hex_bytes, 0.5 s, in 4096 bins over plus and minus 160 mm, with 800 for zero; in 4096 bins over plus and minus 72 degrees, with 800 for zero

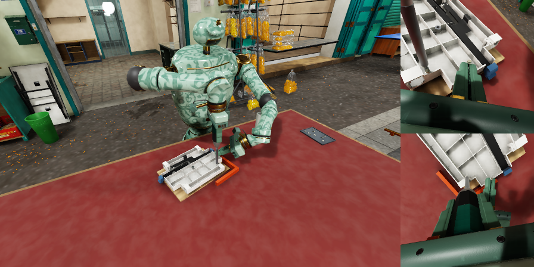R 47 411 593, 1 100 0, -25 0 97, 33. L 58 548 655, -87 49 8, 10 0 100, 2. Base. Camera 598, -3 55 83, 100 5 0

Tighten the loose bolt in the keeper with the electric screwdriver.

7F87FF819800800800FFF800800800800800800FF9800800800
